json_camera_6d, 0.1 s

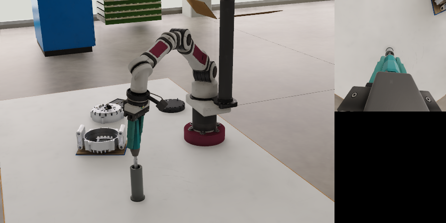R -103 95 1422, -11 89 44, 52 -33 79, 31. Camera 1561, -2 -93 -36
{"arm": {"position": [-0.103, 0.095, 1.422], "rotation": [-0.850, -0.309, 0.426, 0.516, -0.325, 0.793], "gripper": 0.031}}

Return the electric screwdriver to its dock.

{"arm": {"position": [-0.102, 0.107, 1.427], "rotation": [-0.851, -0.307, 0.426, 0.514, -0.323, 0.795], "gripper": 0.022}}
